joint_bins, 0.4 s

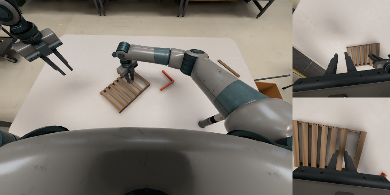R joints 65 -1 -87 80 -116 88 31, 550 128 56, 0 1 -100, 75 -66 0, 24. L joints 74 74 -65 128 -87 100 -78, 443 401 293, 0 0 -100, 75 -66 0, 28. Torso joints 764. Base. Camera 116 5 706, 42 1 -91, 2 -100 0

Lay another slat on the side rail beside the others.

125 126 126 122 126 124 127 45 128 128 128 128 128 128 128 56 128 128 128 128
